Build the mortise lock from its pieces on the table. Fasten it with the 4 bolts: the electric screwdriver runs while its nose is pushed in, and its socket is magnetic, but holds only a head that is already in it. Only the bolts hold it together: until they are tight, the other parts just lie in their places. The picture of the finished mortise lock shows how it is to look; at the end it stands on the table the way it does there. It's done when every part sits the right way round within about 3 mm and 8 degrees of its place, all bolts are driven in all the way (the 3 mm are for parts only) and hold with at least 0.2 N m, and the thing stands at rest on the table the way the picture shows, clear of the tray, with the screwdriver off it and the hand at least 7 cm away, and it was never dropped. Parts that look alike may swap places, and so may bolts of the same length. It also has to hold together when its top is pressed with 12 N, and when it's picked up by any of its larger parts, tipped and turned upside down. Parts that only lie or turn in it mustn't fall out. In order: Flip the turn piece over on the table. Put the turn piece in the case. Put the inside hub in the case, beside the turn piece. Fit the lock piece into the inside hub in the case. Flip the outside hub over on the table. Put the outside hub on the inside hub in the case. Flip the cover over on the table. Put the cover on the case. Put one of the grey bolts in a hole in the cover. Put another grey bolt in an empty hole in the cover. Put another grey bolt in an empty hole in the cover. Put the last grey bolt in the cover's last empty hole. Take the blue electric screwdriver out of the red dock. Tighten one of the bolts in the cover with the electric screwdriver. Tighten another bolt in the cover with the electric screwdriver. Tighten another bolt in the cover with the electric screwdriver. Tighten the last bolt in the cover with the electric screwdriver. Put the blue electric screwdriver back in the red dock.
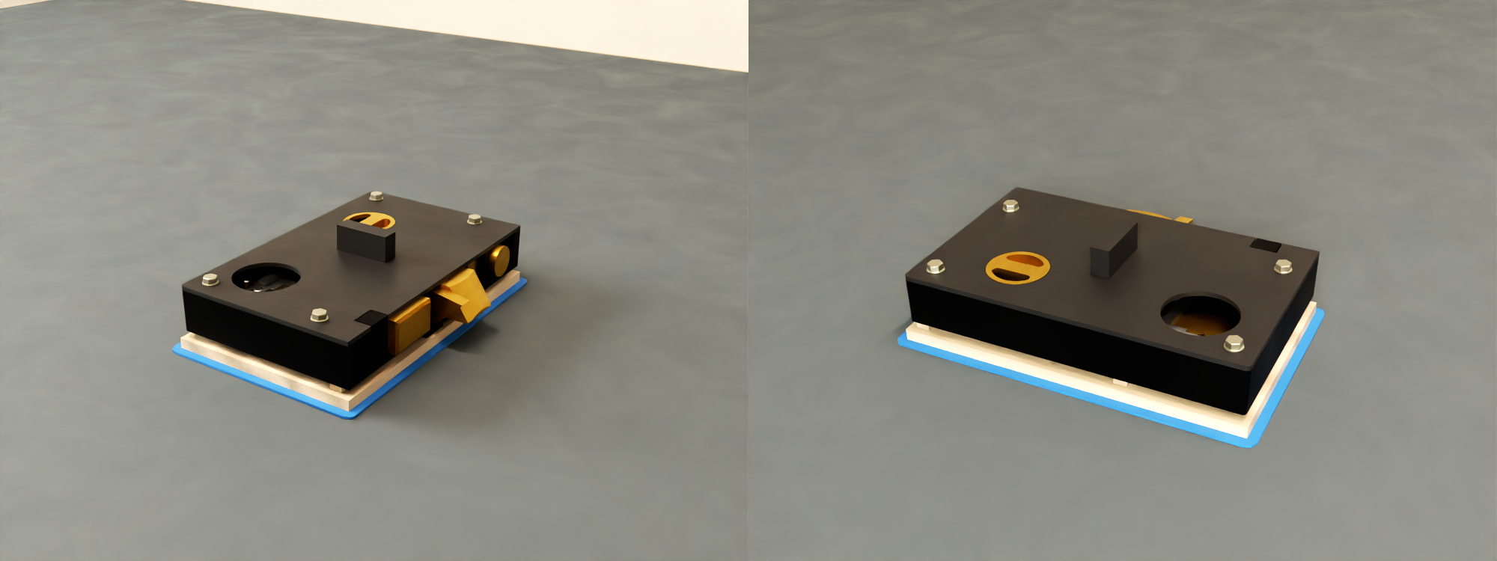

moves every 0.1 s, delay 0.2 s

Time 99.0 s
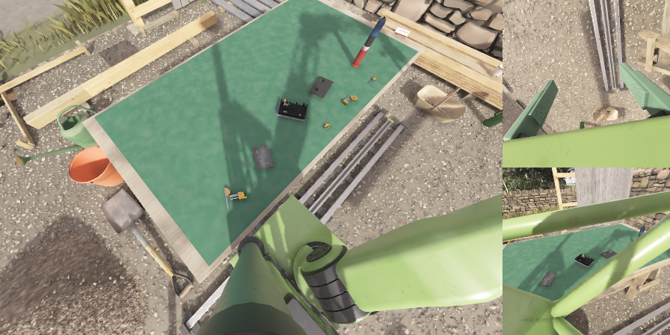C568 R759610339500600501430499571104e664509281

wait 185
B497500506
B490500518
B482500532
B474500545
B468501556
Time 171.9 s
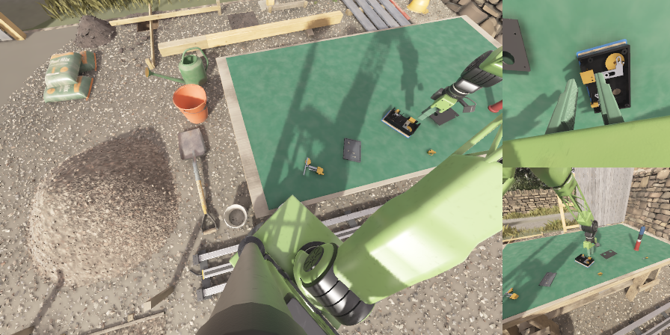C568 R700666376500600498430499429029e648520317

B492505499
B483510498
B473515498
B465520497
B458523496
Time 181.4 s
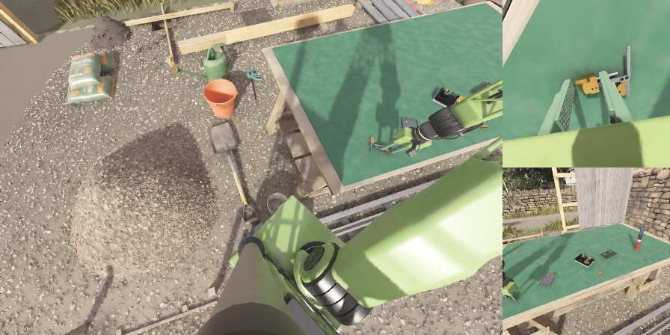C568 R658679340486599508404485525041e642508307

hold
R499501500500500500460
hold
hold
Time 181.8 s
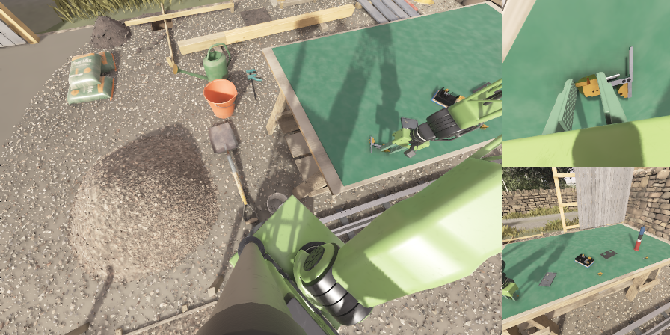C568 R658680340487599508404485525032e642508307

hold
hold
hold
hold
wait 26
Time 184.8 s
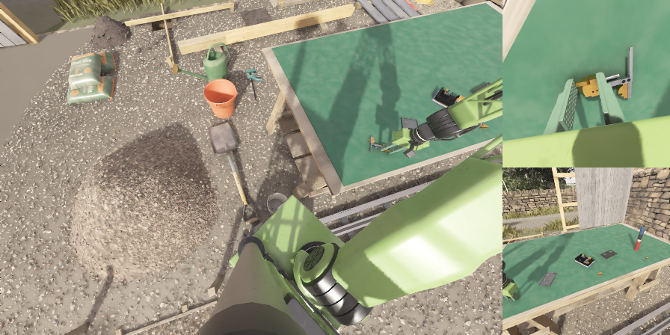C568 R658680340487599508404485525031e642508307

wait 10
R500500500
R500495500
R500488500
R500481500
R500478500
R499481500
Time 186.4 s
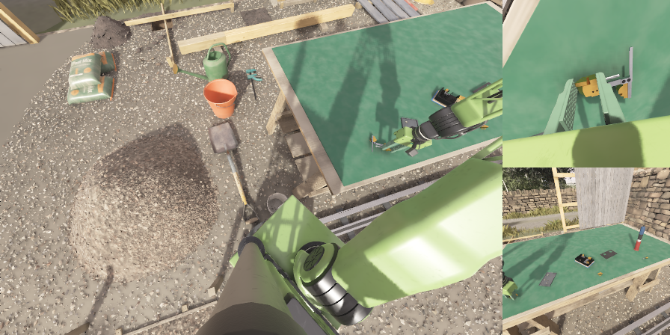C568 R658675340487599508404485525031e640504305

R499487500
R500494500
hold
hold
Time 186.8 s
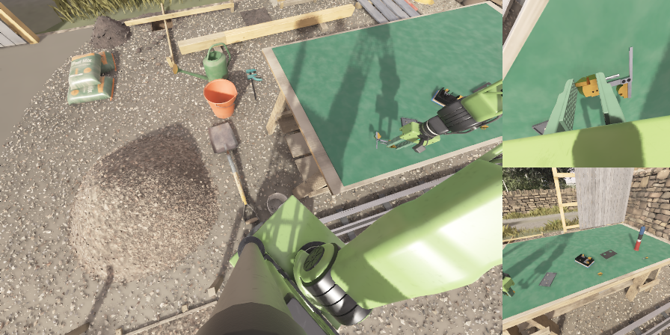C568 R658669340487599508404485525031e636500301

hold
hold
B503498501
B510495502
B518491503
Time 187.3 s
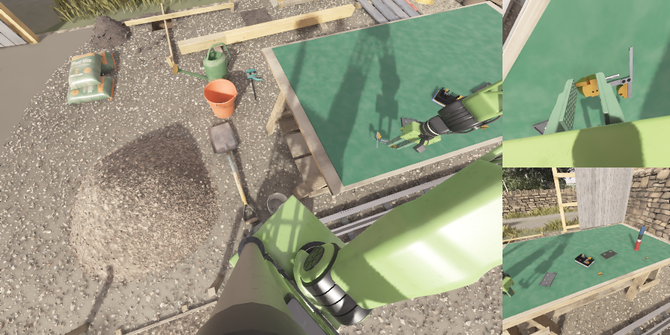C568 R658669340487599508404485525031e637500301

R500500501 B526487504
B534483505
B540479506
B546476507
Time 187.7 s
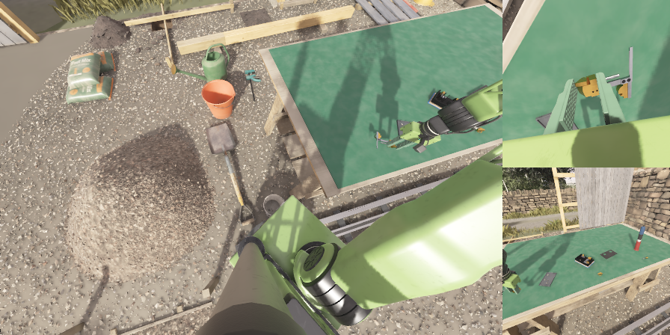C568 R658669340487599508404485525031e636500301

B551473508
B554471509
B557469509
B559468510
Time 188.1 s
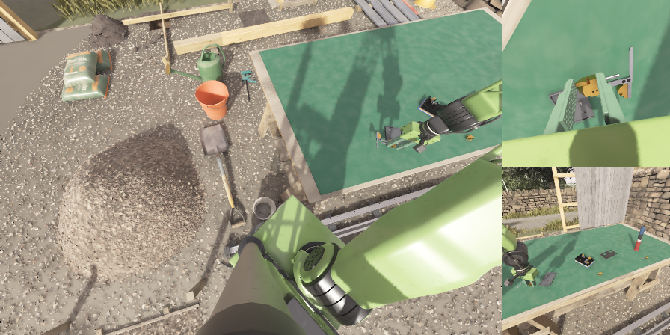C568 R658669340487599508404485525031e636500301

B559467510
B558466510
B557467509
B555468509
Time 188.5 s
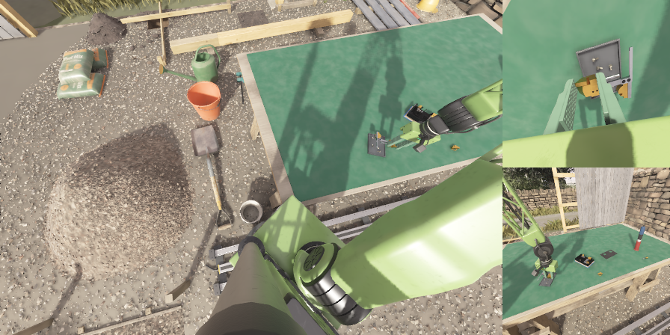C568 R658669340487599508404485525031e636500302

B551470509
B546472508
B540475507
B534478506
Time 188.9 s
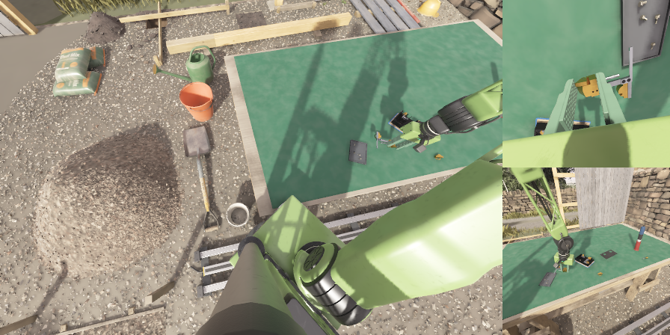C568 R658669340486599508404485525031e636500301

B527482505
B520487503
B513492502
hold
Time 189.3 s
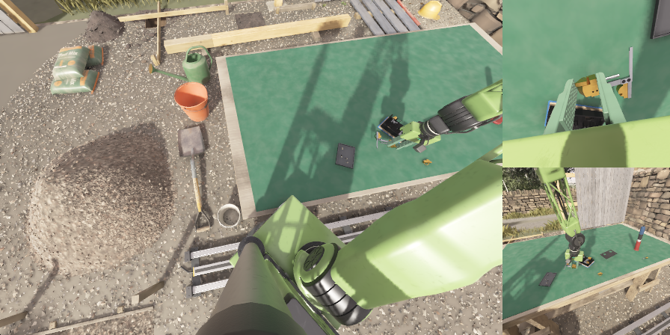C568 R658669340486599508404485525031e635500301

hold
hold
hold
hold
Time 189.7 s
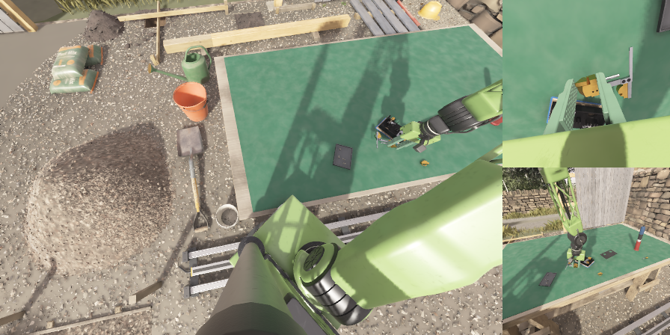C568 R658669340487599508404485525031e636500301

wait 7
R502496502501497500500
R505489506501493499500
R513485514502487498500
R521484523502480498500
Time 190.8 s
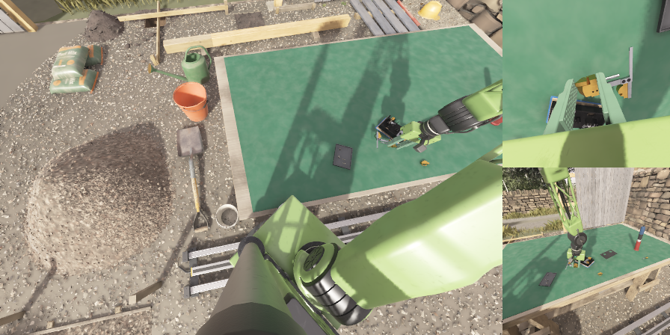C568 R658668341487599508403485521031e635499300

R527488530502474498500
R529493534501471497500
R530500536499470497500
R531504535498470498500
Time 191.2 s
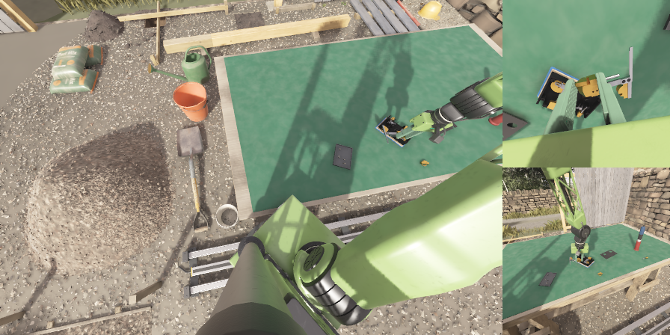C568 R667662351487599506402488487031e636502303

R530511533497471498500
R528517531496473499500
R520520523496479500500
R510519511498488500500
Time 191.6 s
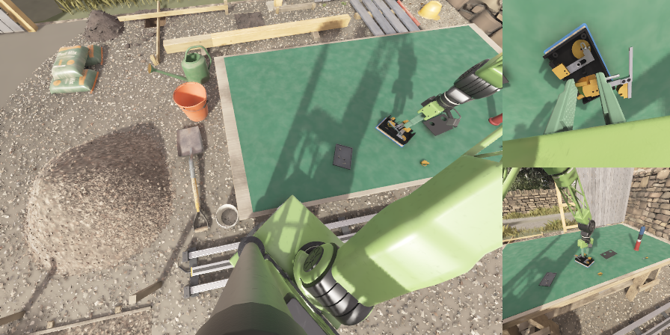C568 R681666367489599495420488442031e642514315

R503512504
R501505501500499500500
R500501500
hold
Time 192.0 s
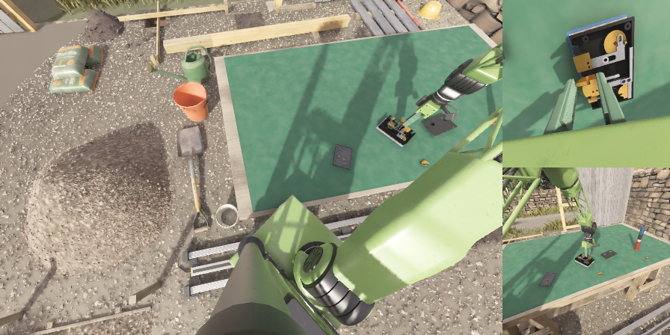C568 R684672370490599491427487433031e645520319

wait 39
R500500500
R500501501
R500502501
R500502500
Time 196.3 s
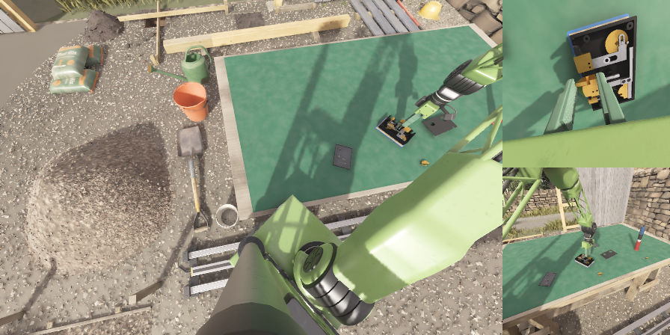C568 R684673370490599491427487433031e645520320

hold
R500501500
R499502500
R500502500
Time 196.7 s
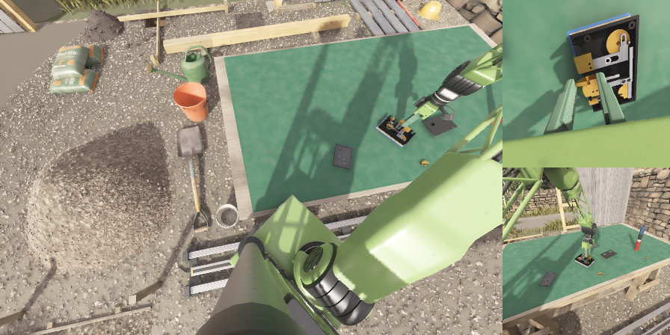C568 R684673370490599491427487433031e645521320

R500501500
hold
R500500500
R500501500
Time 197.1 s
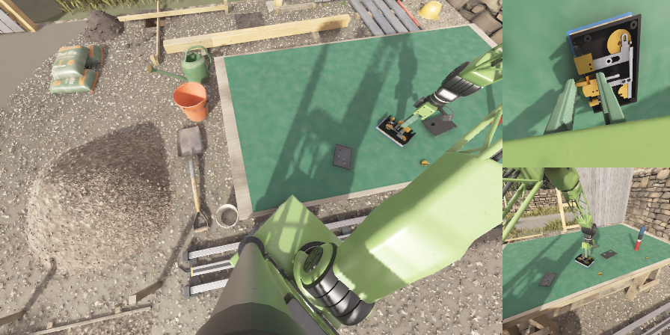C568 R684674370490599491427487433031e645521320

hold
R500501500
R500501500
hold
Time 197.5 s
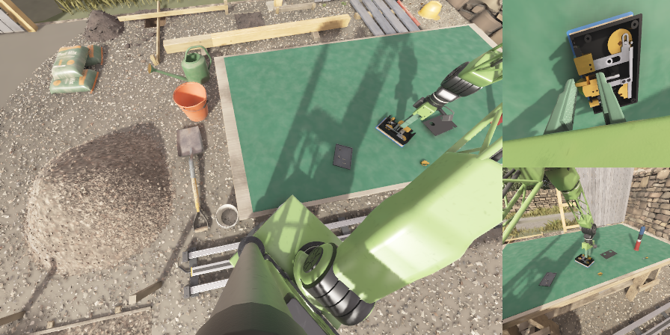C568 R684675370490599491427487433031e646521320

hold
hold
R500500500
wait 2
R500500500500501501500
R500502501
R500503501
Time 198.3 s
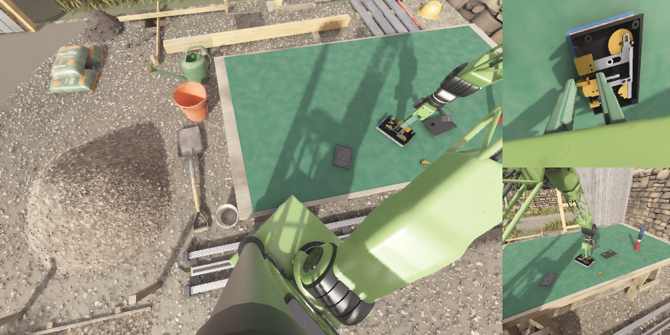C568 R684675370490599491426487434031e646522321

R500504501
R500503500
R500503500
R500503501
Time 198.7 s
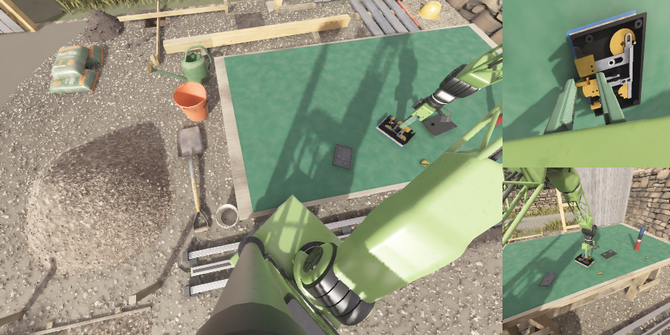C568 R684677370489599491427486434031e646523321

R500504501
hold
hold
hold
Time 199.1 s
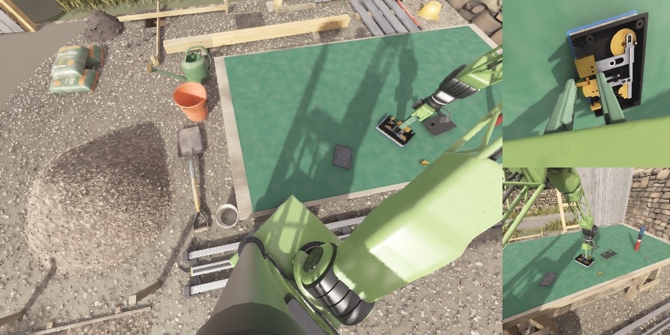C568 R684677370489599491427486433031e647523321

hold
hold
R500503501
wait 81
R500503500500501500515
R500502500500501500506
R500501500
R499501500
R500497500
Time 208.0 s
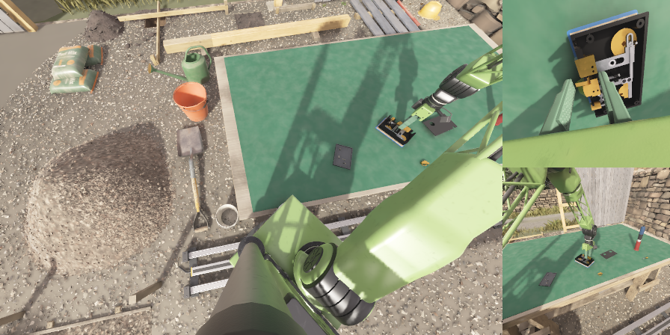C568 R684677370489599491426486434037e647523321

R502489499
R509482497500502499505
R525481493500505498500
R539483490500508497504
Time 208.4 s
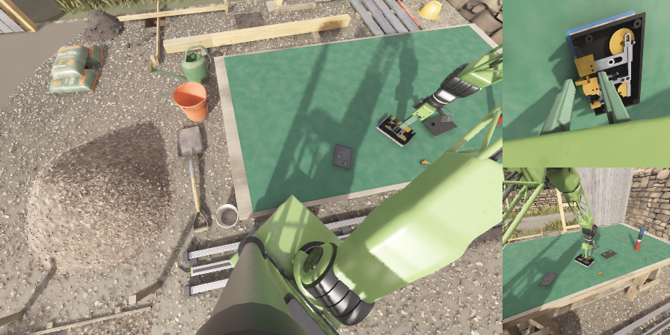C568 R685674370489599491426486434038e646521319

R546487488500509497500
R548490488500509497503
R549493487500509497500
R549494487500509496500
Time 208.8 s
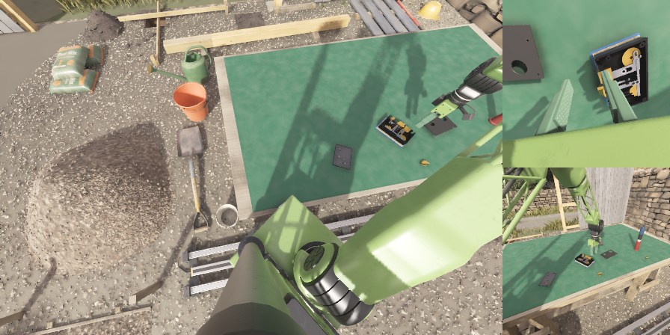C568 R702667366492599493418489444049e654521312

R548496488499508496500
R547497488499508497505
R548498487500508497500
R549498487500508496503
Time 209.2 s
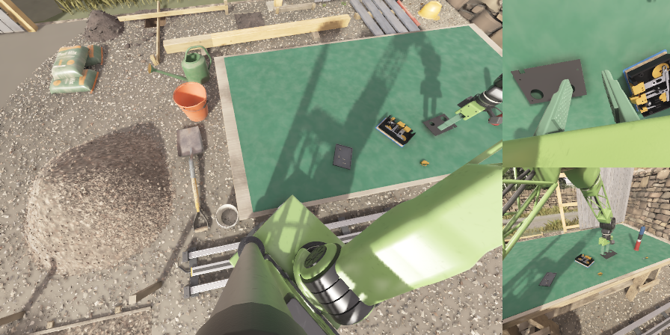C568 R724664361496600493411493455052e664526307

R549500488500509496500
R549500489500509495500
R549501488500508495500
R548502488500508496505
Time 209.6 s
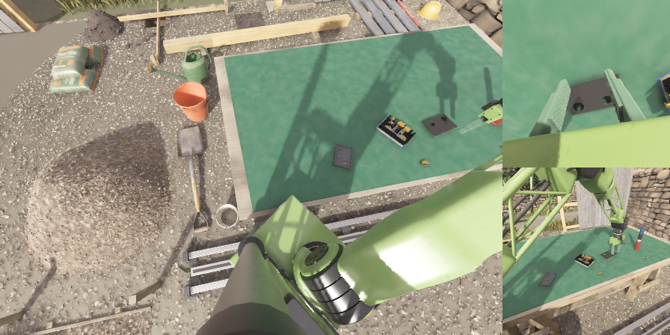C568 R746664355500600493405498468056e674533303

R549502488500508496500
R549501488500508495500
R550501486500508494500
R550503486500508495500
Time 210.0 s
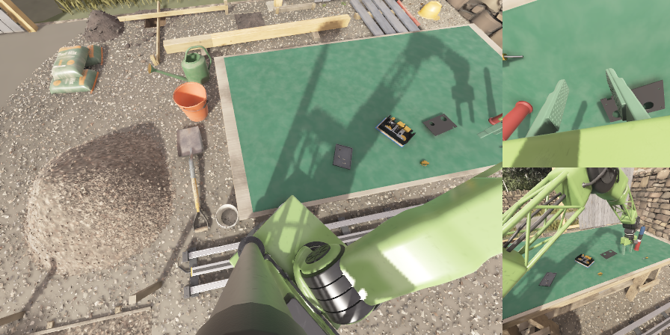C568 R771664350506600492402504481061e684544299

R549507487500508495500
R547509488500508494504
R545509488500507494500
R541510490500506495500
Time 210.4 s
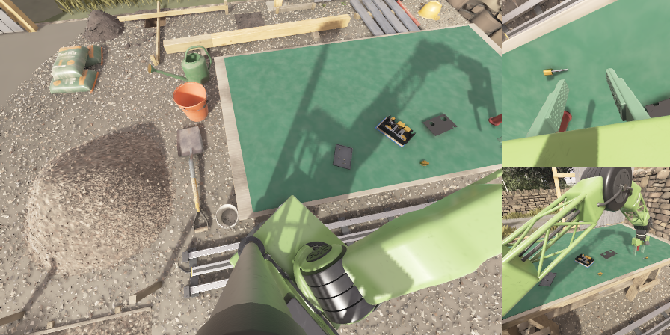C568 R793667344512599491401512494062e694557296

R529510494500505496497
R516507497500504497500
R506503500
hold
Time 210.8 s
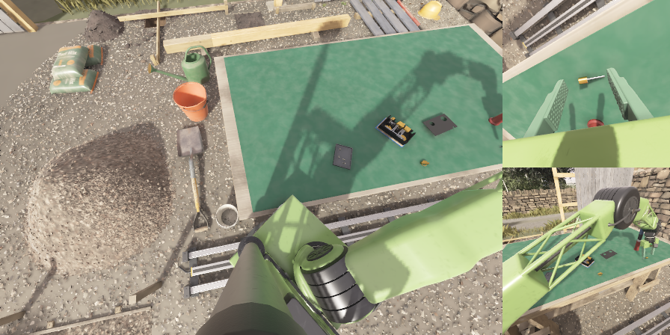C568 R805670341516598490401516501062e700569295

R500501500
hold
R500500500
hold
hold
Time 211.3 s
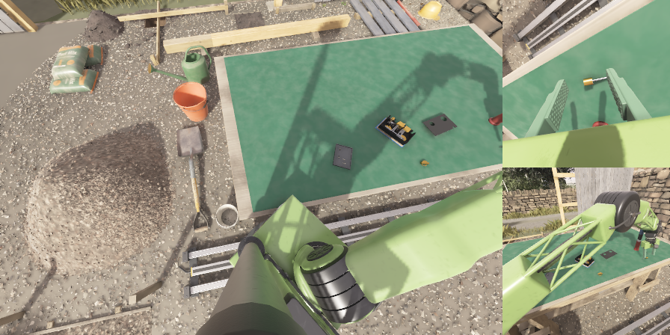C568 R806671341517598490402517502062e701569295

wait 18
R500500500500500500472
R502506502499500501500
R504515504499500501461
R505521505499501501500
R505517504499501501500
R503512502
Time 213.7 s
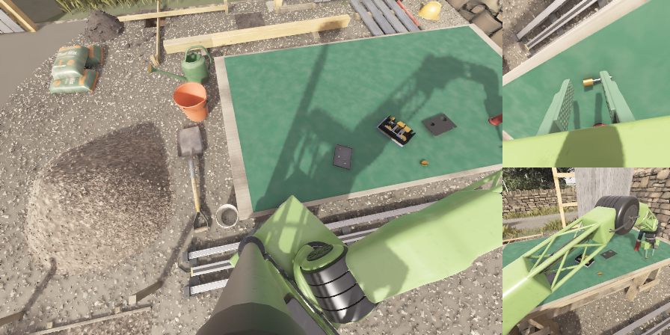C568 R808676343516598489401516502022e703576296

R501505501499500500500
hold
hold
hold
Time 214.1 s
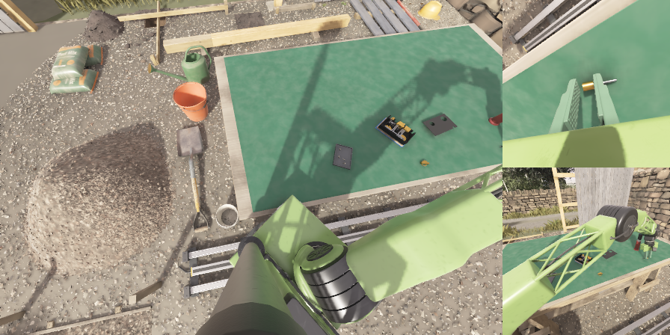C568 R809679343515598487401515502023e703581297

hold
hold
R500501499
R500503499
R500505499501500499500
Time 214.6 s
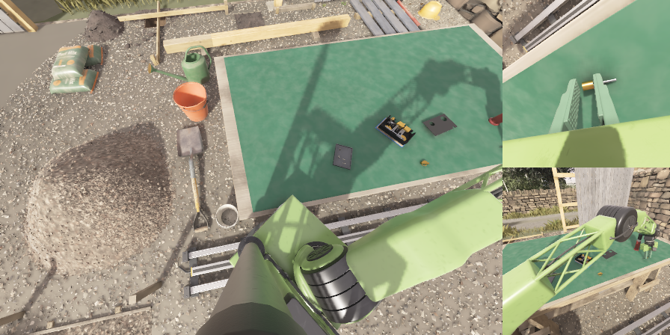C568 R809680343515598487401516502023e704580297

hold
R500502499500500500495
R501503500
hold
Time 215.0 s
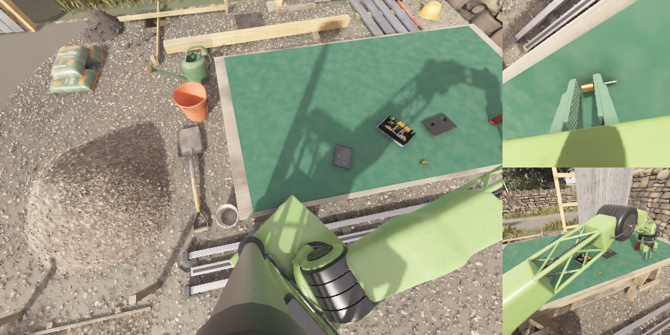C568 R809680343516598488401516502017e704580297

hold
R501502500500500500482
hold
hold
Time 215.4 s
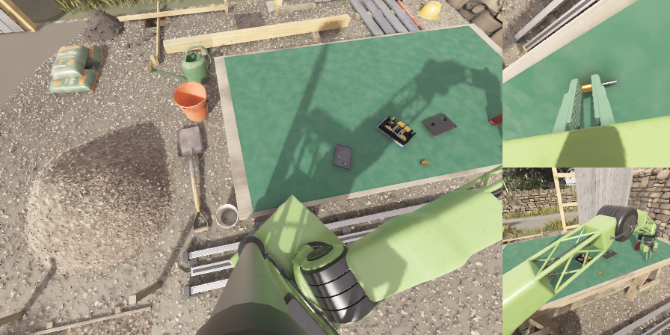C568 R809681343515598488401516502016e704580297

hold
hold
hold
hold
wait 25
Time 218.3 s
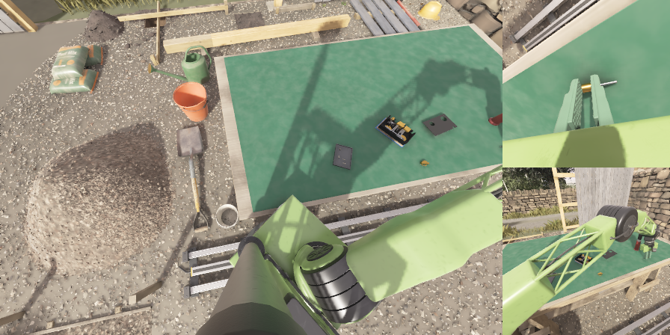C568 R809681343516598488401516502016e704580297

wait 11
R499498500499500500500
R496489500
R485482503498499500500
R469480507495497501500
R457483510493496502500
R454486510492496502500
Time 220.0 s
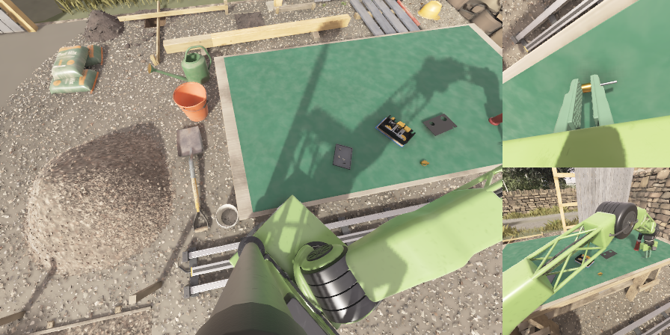C568 R804676344516598486401516501016e699571299

R453489509492495502500
R453491511493495503500
R453491511493495502500
R453492513493494502500
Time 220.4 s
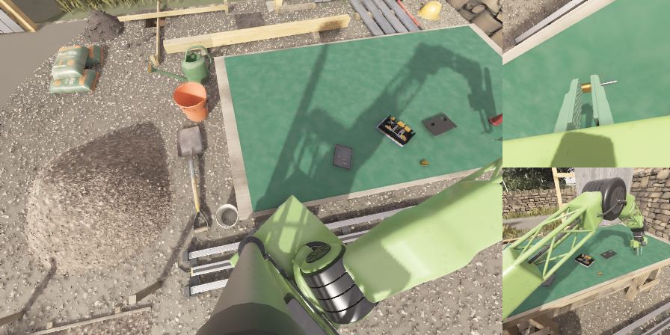C568 R783670348515596476401513492016e687556305

R452492514493494502500
R452493512493494501500
R452493511494494501500
R452494510494493501500
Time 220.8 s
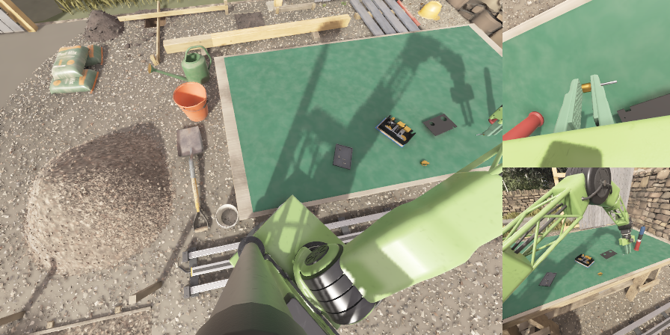C568 R760667354516593467402510480016e675544312

R452496510494493501500
R452497511494493501500
R452497512494493501500
R453498513494492500500
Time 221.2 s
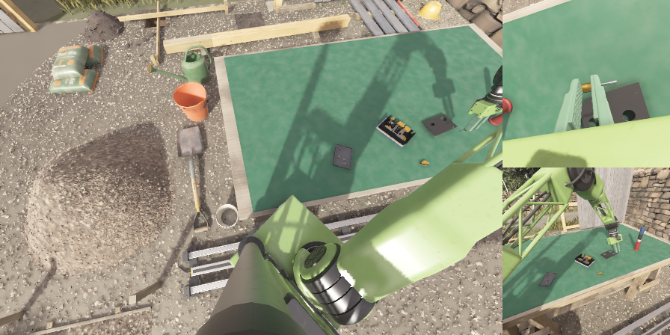C568 R738665358520590461405507469016e662535319

R453498513494492500500
R453499513495492500500
R453500513495491500500
R453500512495491499500
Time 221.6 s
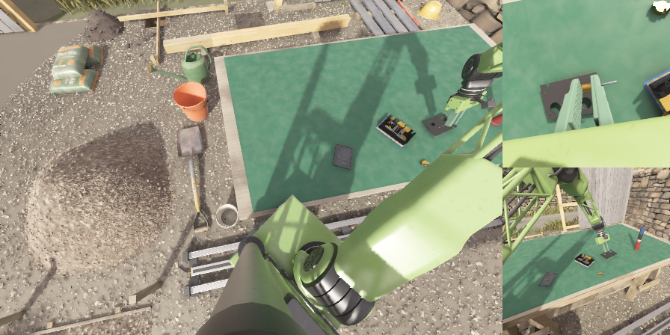C568 R719664362524587456409505458016e648529326

R453501512495491499500
R454504513495490499500
R456507514495490499500
R458508513496490499500
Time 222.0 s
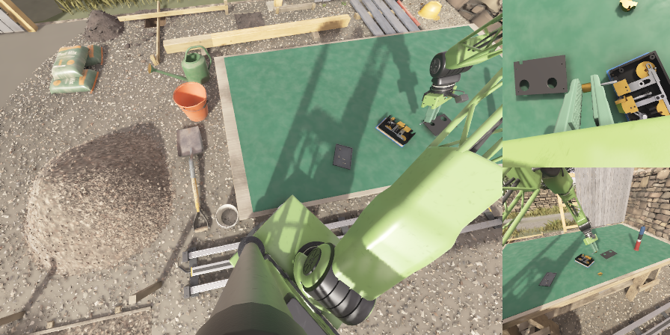C568 R696665368534582454418502443016e634525333

R465510510496492500500
R478512505497495500500
R491513502
hold
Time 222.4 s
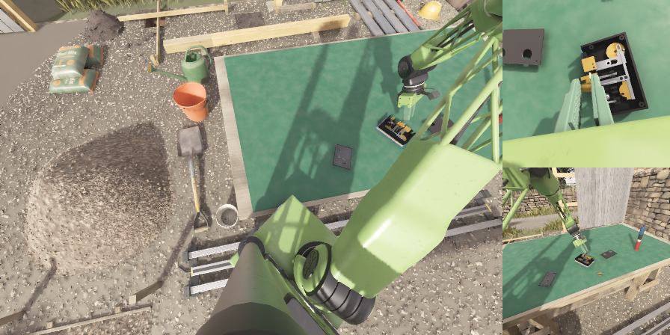C568 R682669372540579454425500434016e624526340

R499501500
hold
hold
hold
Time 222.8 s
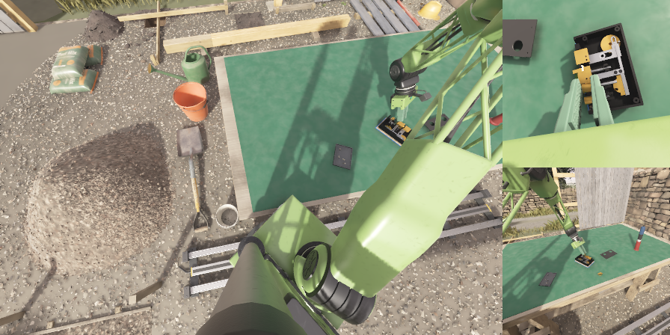C568 R680671372540579454425499434016e624527341

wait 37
R500501500
R499502499500499500500
R499503499
R500503500
R500504500
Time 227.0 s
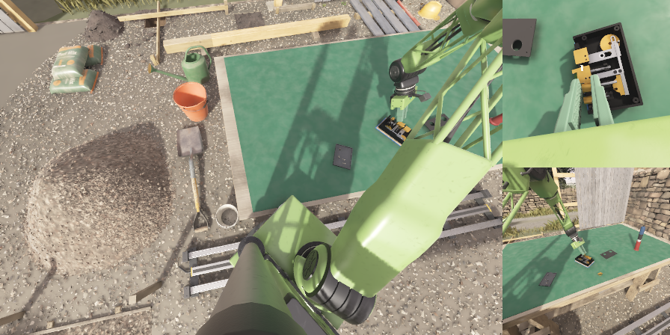C568 R680672372541579454426499433016e624527341

R500505500
R500504500
R500503500
R500501500
